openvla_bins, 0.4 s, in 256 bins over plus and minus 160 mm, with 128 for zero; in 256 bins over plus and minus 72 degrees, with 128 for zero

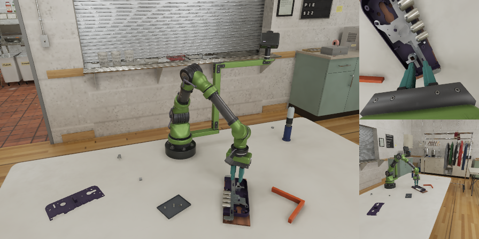R 243 246 1081, 2 91 42, -88 -18 43, 22. Camera 725, -2 -91 -40

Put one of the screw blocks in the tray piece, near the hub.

101 134 115 132 184 156 76
